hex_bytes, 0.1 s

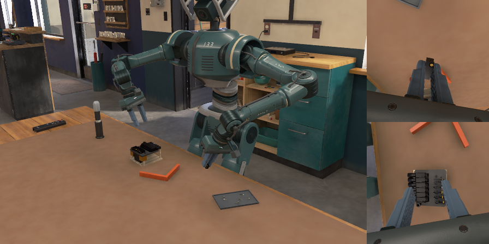R -203 516 1508, 32 94 -9, -62 13 -77, 42. L 72 592 1226, -38 88 28, -87 -23 -43, 10. Base. Camera 722, -1 33 94, 100 3 0

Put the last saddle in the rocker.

85E7FB7AF81C84E7E29DF6F886D8497CC7AC8C3FFB800800800
